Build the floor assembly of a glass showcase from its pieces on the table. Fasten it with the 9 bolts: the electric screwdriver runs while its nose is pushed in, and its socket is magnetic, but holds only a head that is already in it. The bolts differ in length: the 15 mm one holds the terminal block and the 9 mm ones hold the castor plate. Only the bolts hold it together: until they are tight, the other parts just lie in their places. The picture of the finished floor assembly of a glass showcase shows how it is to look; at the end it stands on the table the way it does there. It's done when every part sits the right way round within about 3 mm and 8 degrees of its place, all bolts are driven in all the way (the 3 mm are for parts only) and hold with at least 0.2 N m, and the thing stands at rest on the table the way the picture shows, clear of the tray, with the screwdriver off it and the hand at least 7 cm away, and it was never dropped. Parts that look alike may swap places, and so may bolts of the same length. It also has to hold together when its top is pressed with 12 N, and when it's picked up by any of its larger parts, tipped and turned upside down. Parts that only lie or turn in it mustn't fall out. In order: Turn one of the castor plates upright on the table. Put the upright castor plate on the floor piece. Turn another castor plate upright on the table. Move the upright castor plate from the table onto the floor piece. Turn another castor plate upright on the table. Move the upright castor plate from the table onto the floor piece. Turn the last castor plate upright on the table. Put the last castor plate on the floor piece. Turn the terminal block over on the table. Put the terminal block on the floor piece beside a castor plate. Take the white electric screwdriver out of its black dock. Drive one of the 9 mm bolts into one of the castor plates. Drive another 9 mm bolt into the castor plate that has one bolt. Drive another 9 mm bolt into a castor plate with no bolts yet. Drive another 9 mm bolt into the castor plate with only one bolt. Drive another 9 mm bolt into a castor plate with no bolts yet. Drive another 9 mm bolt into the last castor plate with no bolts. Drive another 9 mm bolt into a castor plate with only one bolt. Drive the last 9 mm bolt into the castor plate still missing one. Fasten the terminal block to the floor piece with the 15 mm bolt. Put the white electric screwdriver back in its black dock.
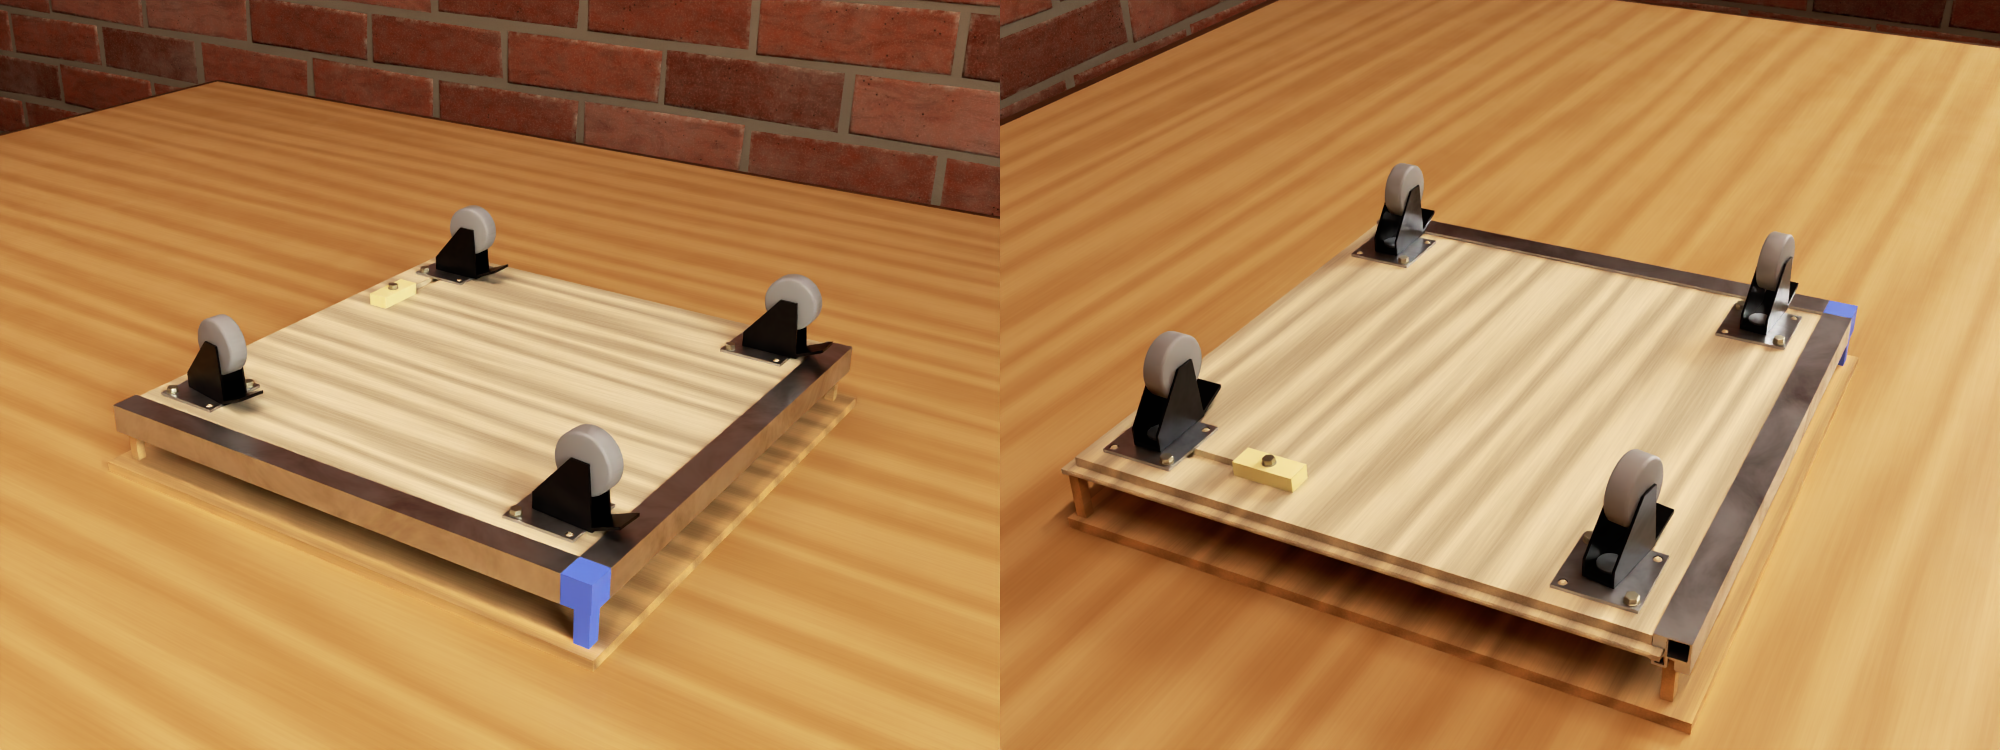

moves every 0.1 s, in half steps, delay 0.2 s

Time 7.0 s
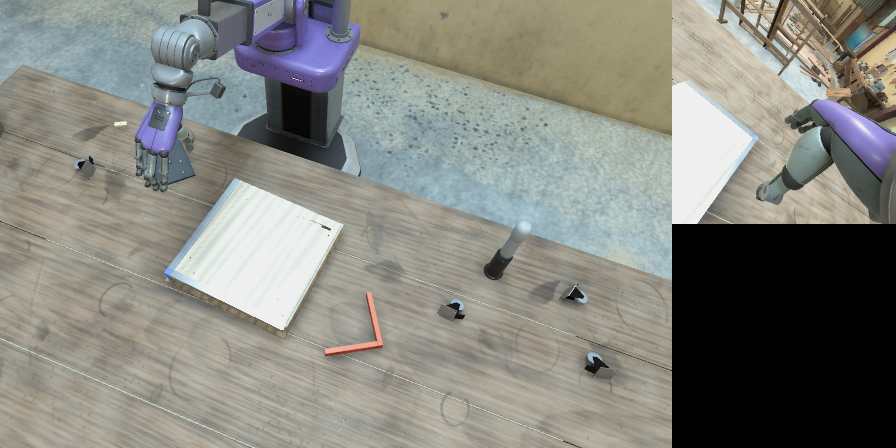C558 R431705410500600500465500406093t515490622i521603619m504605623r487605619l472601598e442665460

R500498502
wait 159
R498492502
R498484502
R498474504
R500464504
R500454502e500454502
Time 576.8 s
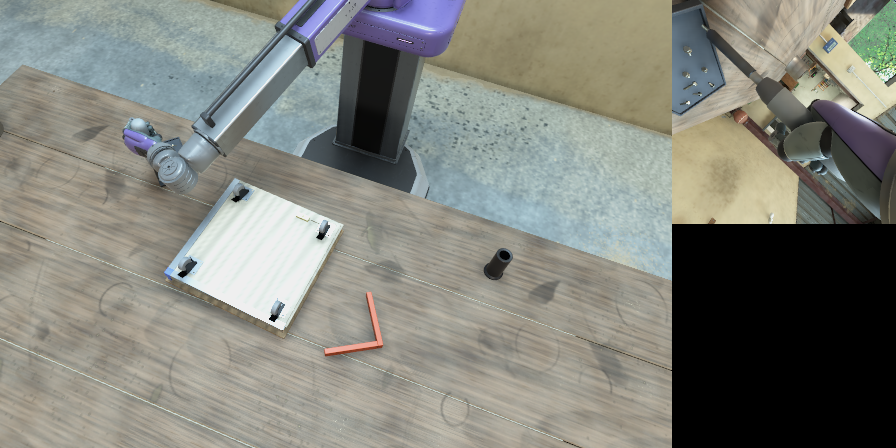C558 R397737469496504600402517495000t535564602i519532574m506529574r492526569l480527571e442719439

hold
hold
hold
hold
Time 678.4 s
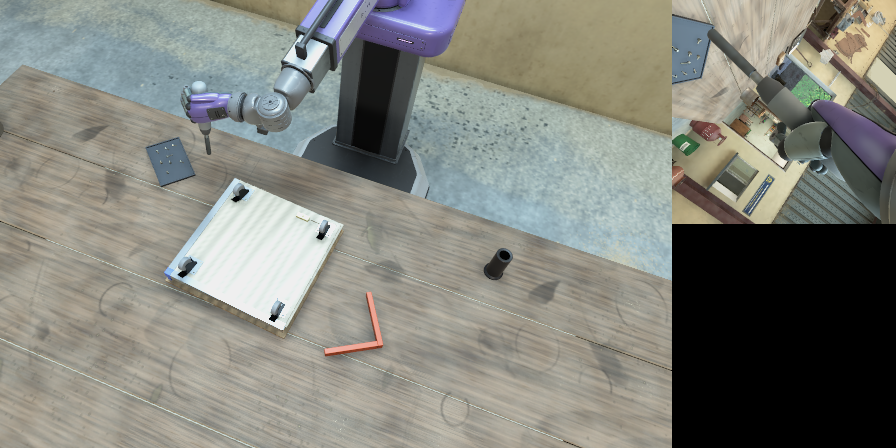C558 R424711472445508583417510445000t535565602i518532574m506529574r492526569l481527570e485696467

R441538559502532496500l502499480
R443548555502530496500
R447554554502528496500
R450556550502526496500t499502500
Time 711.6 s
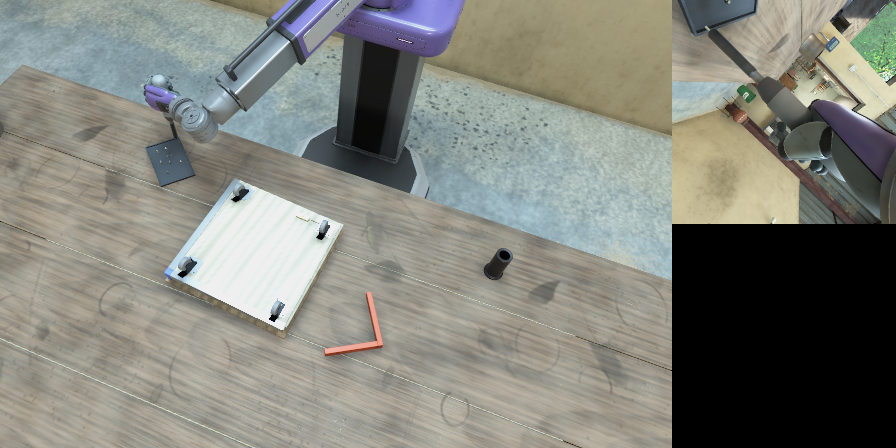C558 R403733502491504600402518491000t536565602i519532574m506529574r492526569l480527570e452713471

R559470447500486500500
R563472445500484500500
R565474443500484500500
R569476442498484500500
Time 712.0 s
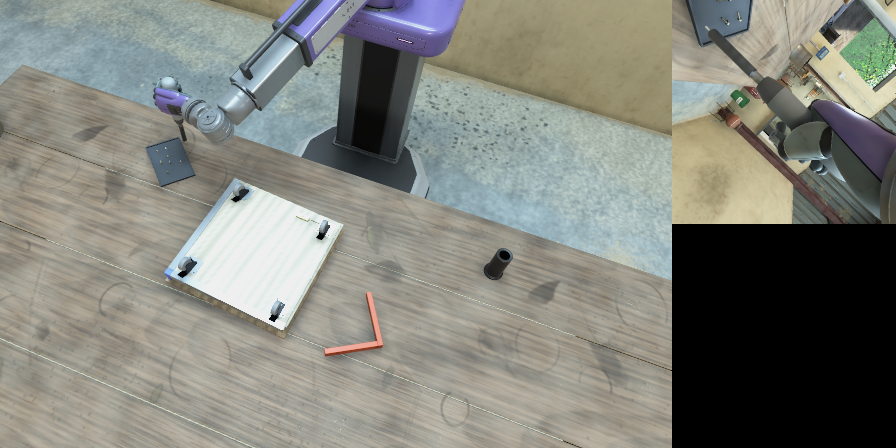C558 R414727492482503598403518481000t536565602i519532574m506529574r492526569l480527570e466708466

R569478444498484500500r500503484
R567478441498484500500
R565478441498484500500
R565476441498484500500t498502499
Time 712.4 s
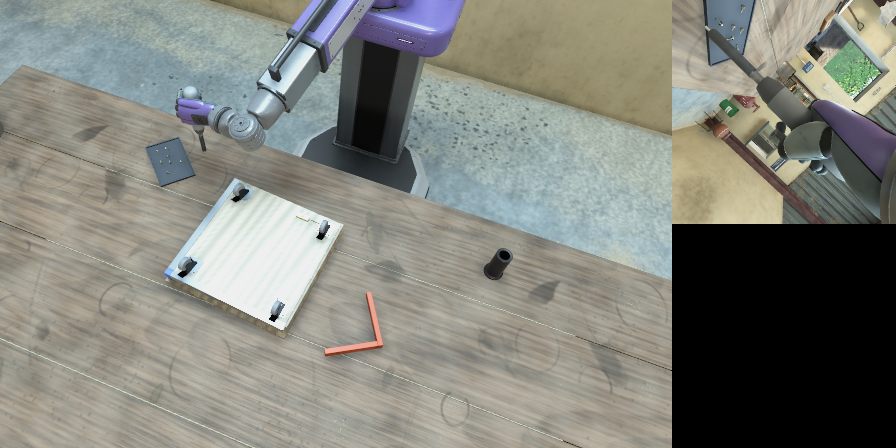C558 R428722479469503595407518469000t536565602i519532574m506529574r492526569l480527570e483704460

R565474443500484500500
R559480447498486500500
R548492456498488500500r499502484
R531508470
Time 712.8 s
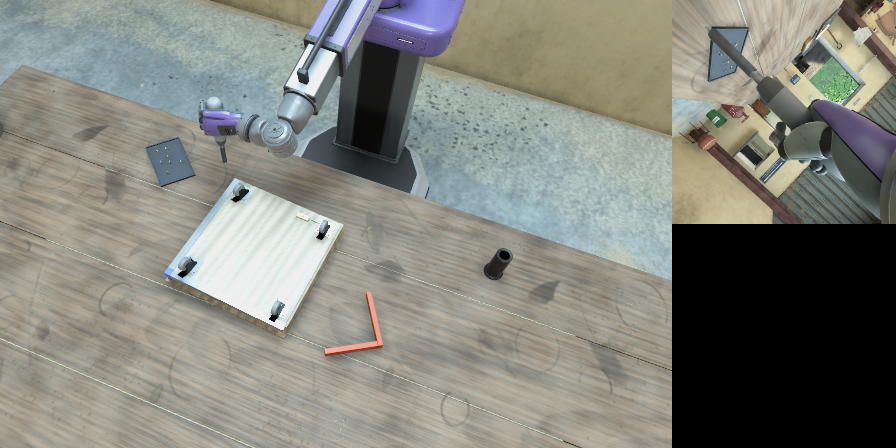C558 R441717466457503590411518457000t535565602i519532574m506529574r492526569l480527570e498700454

R515524485498498500500
R507532493
R504532496
R502526498
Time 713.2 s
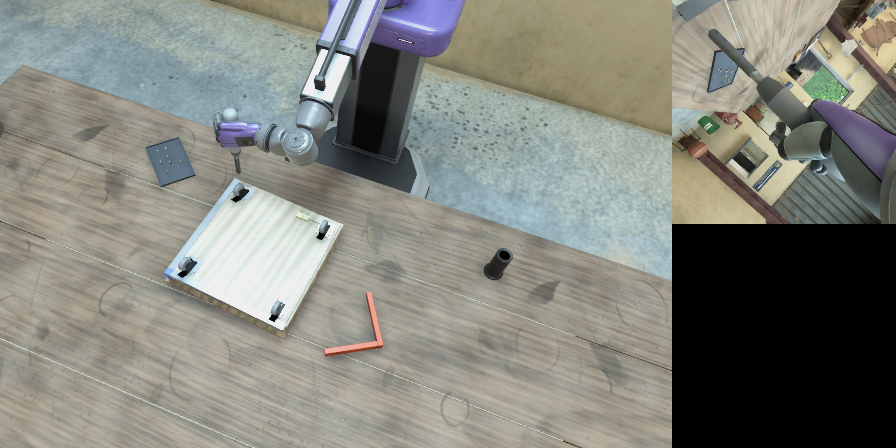C558 R447721460453503588413517453000t535565602i519532574m506529574r492526569l480527570e502704451

R500516500
hold
R500500502
Rt499502499
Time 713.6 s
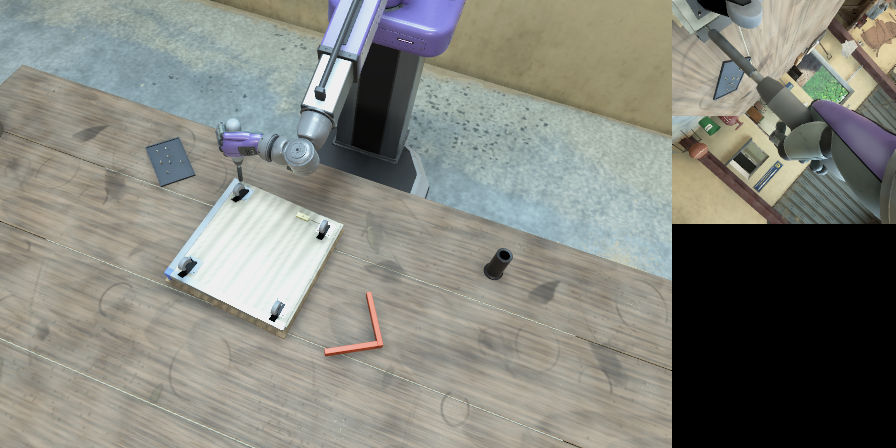C558 R447726459453503588413517454000t535565602i519532574m506529574r492526569l480527570e502708450

hold
hold
hold
hold
Rl503500480
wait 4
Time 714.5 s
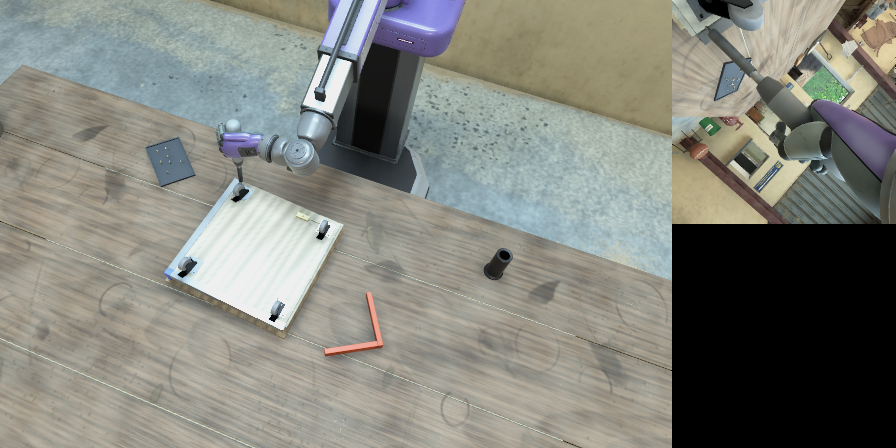C558 R447726459453503588413517454000t535565602i519532574m506529574r492526569l481527570e502708450

Rl502499480
hold
hold
hold
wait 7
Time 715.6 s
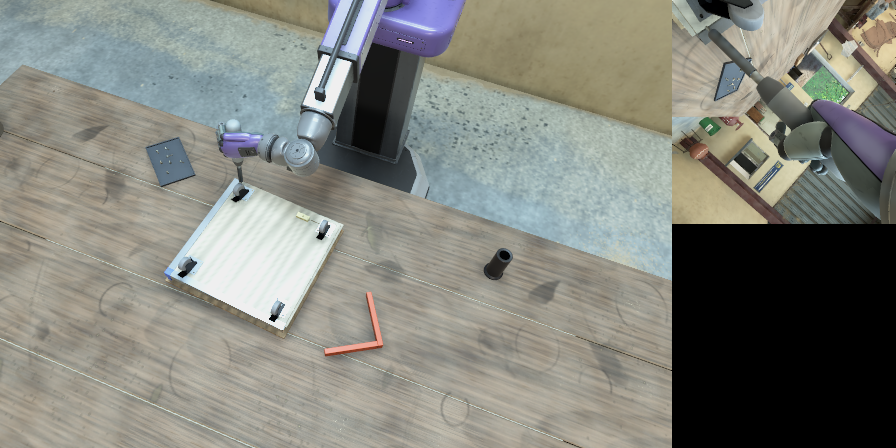C558 R447726459453503588413517454000t535565602i519532574m506529574r492526569l480527570e502708450

hold
hold
hold
hold
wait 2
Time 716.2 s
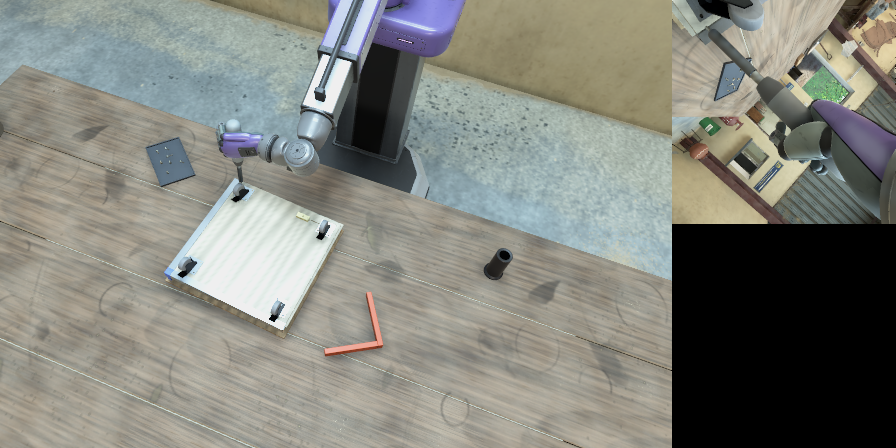C558 R447726459453503588413517454000t535565602i519532574m506529574r492526569l480527570e502708450

hold
hold
Rr500503484
Rl503500480
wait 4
R502502496t499501498
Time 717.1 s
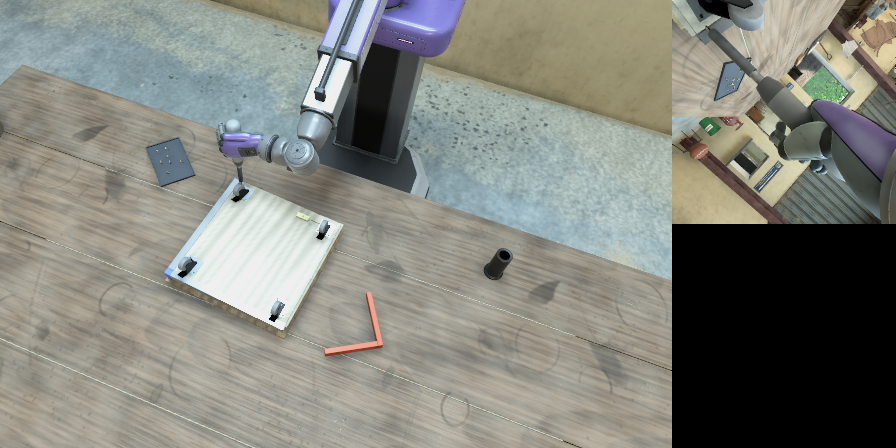C558 R447726459453503588413517454000t535565602i519532574m506529574r492526569l481527570e502708450

R503508492l502499480
R502506494
R500502498
R500500502t499502500
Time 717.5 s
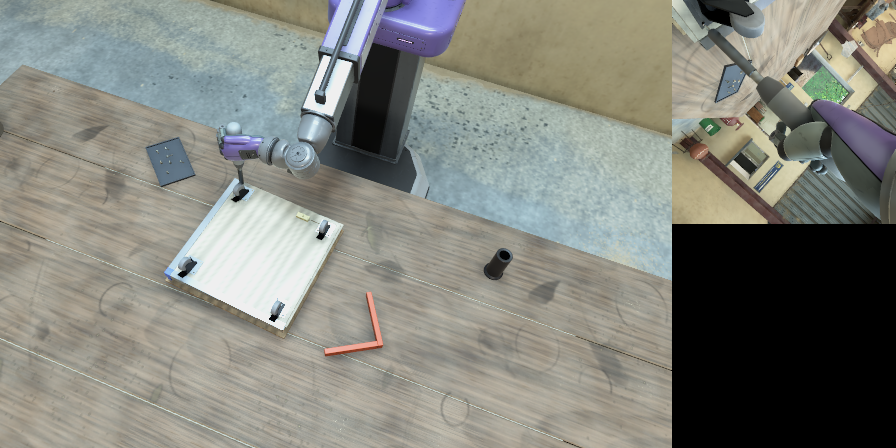C558 R448727457453503588413517454000t535565601i519532574m506529574r492526569l480527570e503709449

R498500502r499502484
R500500502
hold
hold
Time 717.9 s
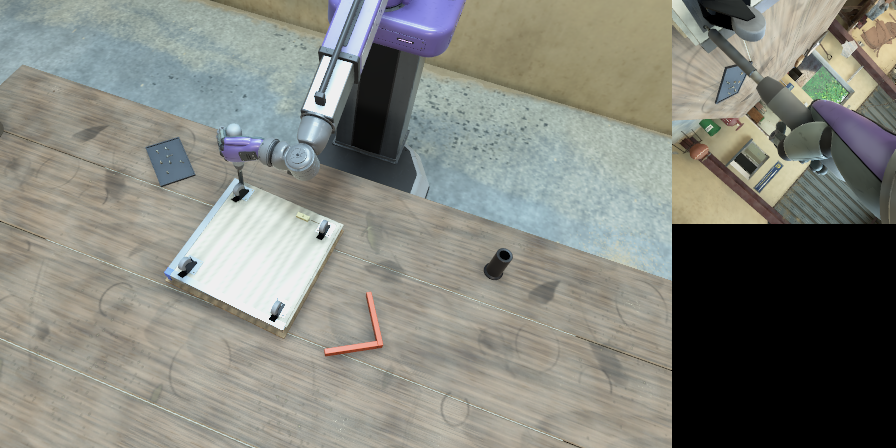C558 R448728457453503588413517454000t535565602i519532574m506529574r492526569l480527570e503710448

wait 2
R498498500
hold
R500498502
R500498502
R498498502
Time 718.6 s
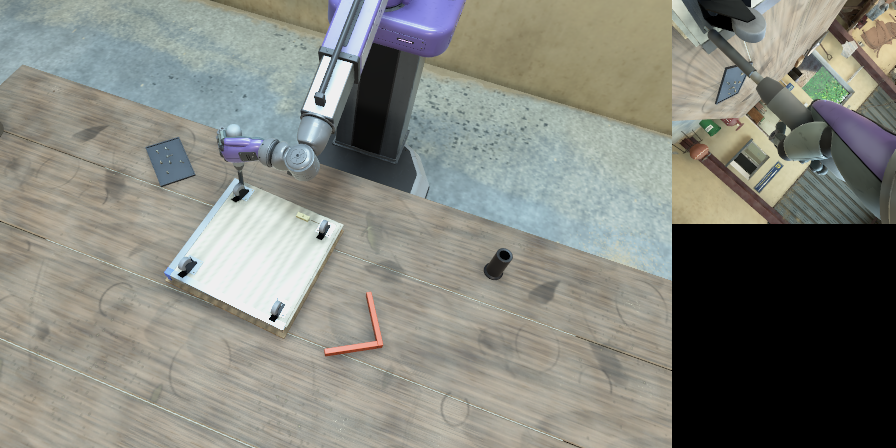C558 R448728457453503588413517454000t535565602i519532574m506529574r492526569l480527570e503710448

hold
R500496500
R502496502
R502498504
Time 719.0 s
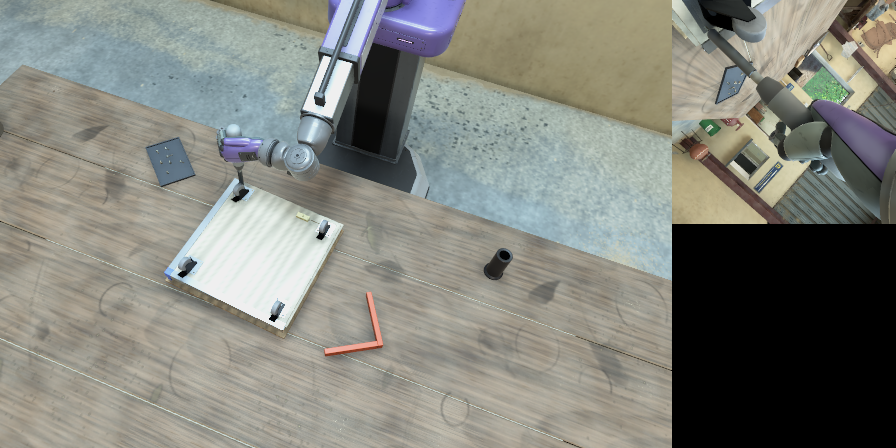C558 R448728457453503588413517454000t535565602i519532574m506529574r492526569l480527570e502710448

hold
hold
R500498502
R500500502
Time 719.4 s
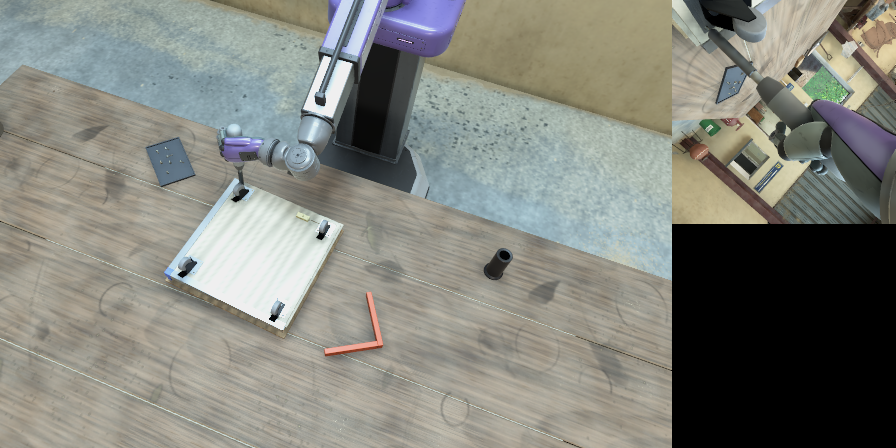C558 R448728457453503588413517454000t535565602i519532574m506529574r492526569l480527570e503710449

hold
R500500502
Rt499503499
hold
hold
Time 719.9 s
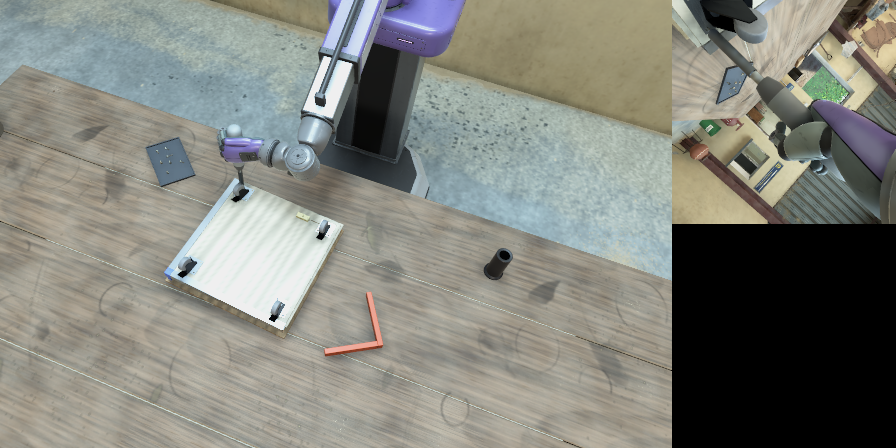C558 R448729457453503588413517454000t535565602i519532574m506529574r492526569l480527570e503710449

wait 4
R498500502498498498500r500503484
R496502502l503500480
R496504502
R498506502
R500508502t499503498
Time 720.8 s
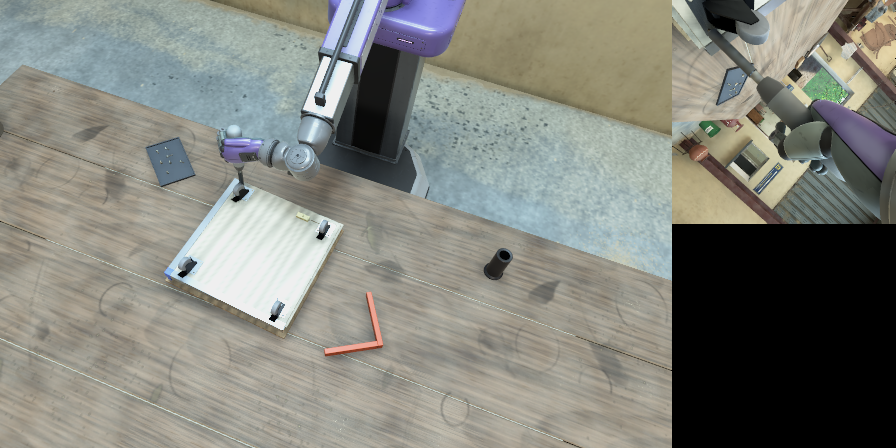C558 R447729457453504588414518453000t536565602i519532574m506529574r492526569l481527570e502711449

R498508502l502500480
R498506500
R498506500
R500506500502500500500
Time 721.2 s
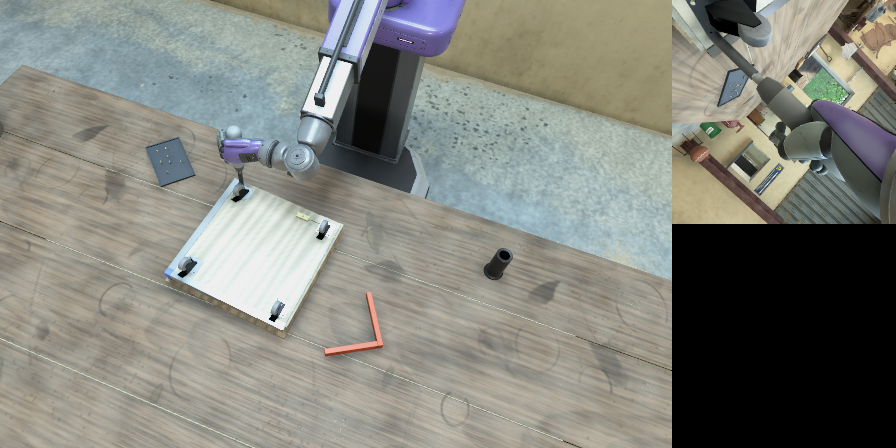C558 R447730458453505588414518453000t536565602i519532574m506529574r492526569l480527570e502711449

R500508500
hold
R500508502
hold
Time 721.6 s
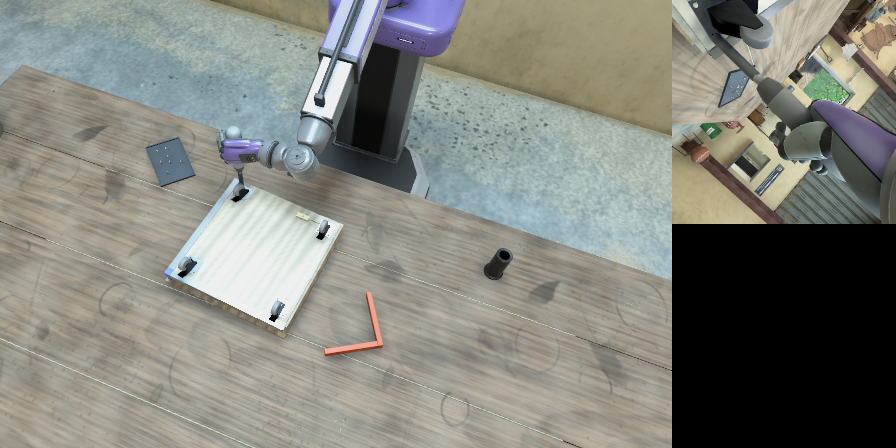C558 R447731457453505588414518453000t536565602i519532574m506529574r492526569l480527570e502711449

R496506498l502500481
hold
R498506498
Rr500502483
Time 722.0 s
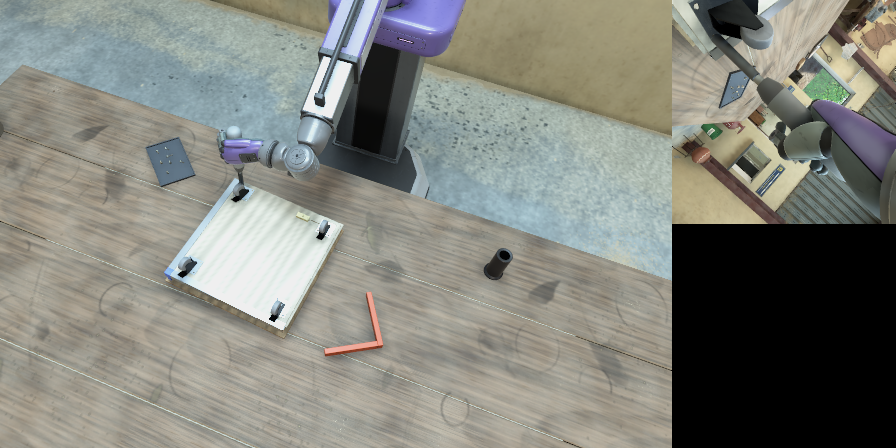C558 R447731457453505588414518452000t536565602i519532574m506529574r491526569l480527570e502711449

R500506500l503499480
Rt498502498
R500506502
R500506500l503500480
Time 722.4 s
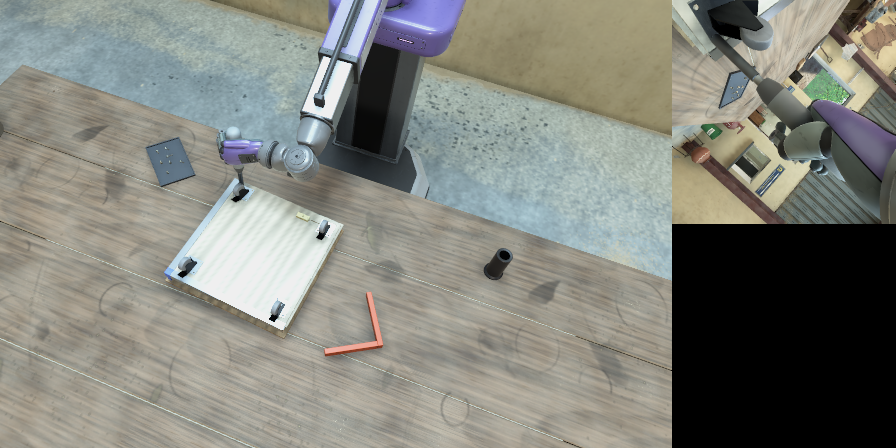C558 R447731457453505588414518452000t536565602i519532574m506529574r491526569l479527570e502711449

hold
hold
R500508500
Rt499502500r501503483
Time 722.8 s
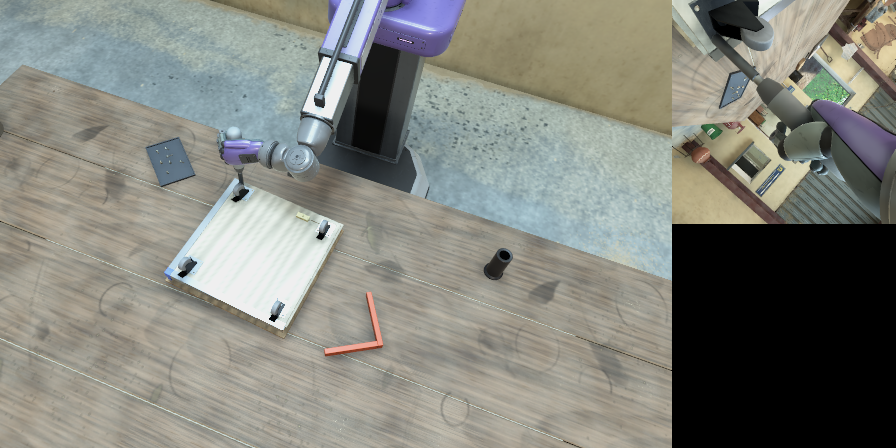C558 R447731457453505588414518453000t535566601i519532574m506529574r491526569l480527570e502712449

hold
hold
hold
hold
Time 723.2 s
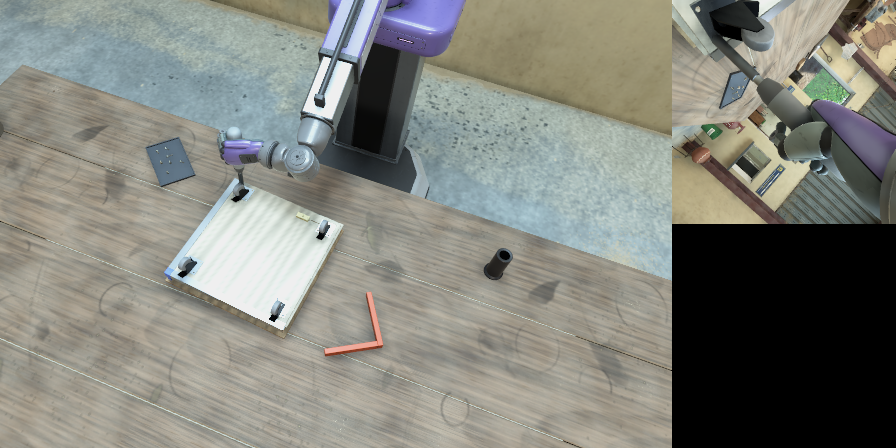C558 R448731458453505588414518453000t535565602i519532574m506529574r492526569l480527570e502712449

hold
R498506500
Rt499503498
hold
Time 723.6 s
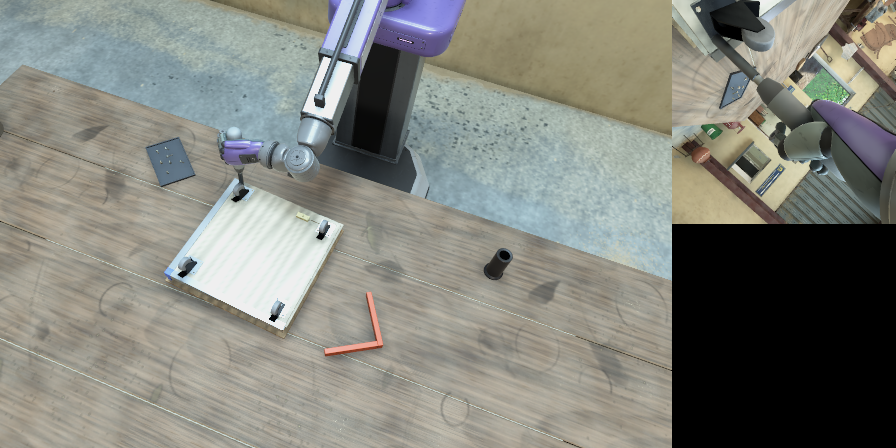C558 R448731458453505588414518453000t535565602i519532574m506529574r492526569l480527570e502712449

R500506500
Rl503499479
Rr500502483
hold
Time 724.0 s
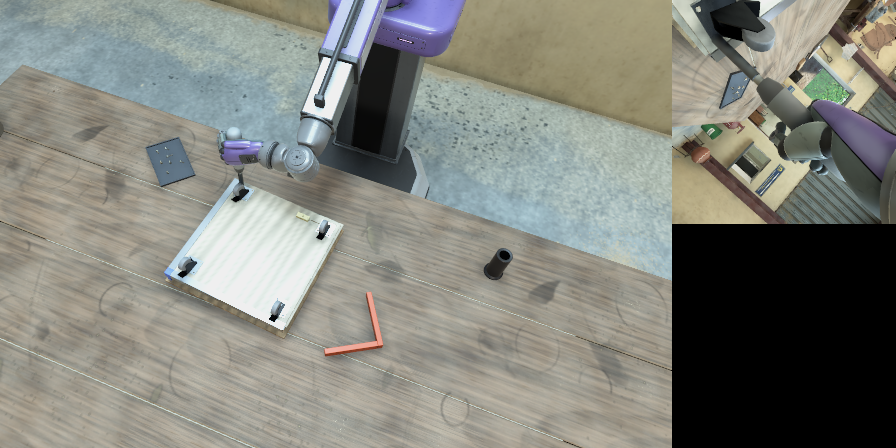C558 R447732457453505588414518452000t535565602i519532574m506529574r492526569l480527570e502712449

R498506500
hold
hold
hold
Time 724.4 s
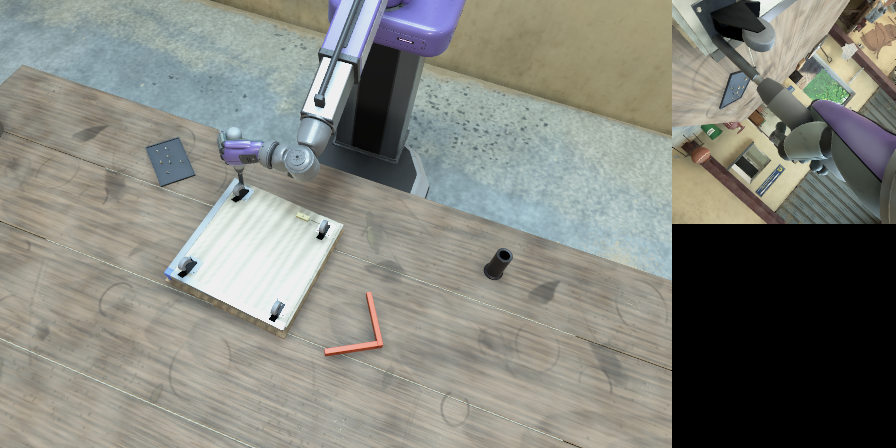C558 R447732457453505588414518452000t535565602i519532574m506529574r492526569l480527570e502712449

hold
Rr500502482
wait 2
R500504500r501502482
R500498500
R500490500
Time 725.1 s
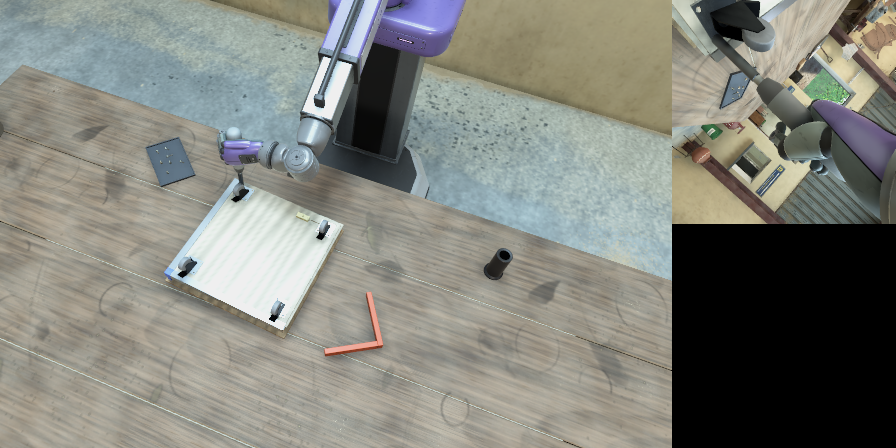C558 R447732458453505588414518453000t535565602i519532574m506529574r492526569l480527570e502712449

R500490500
R500492500l503500479
R500488500l503500479
R500486502r500502482
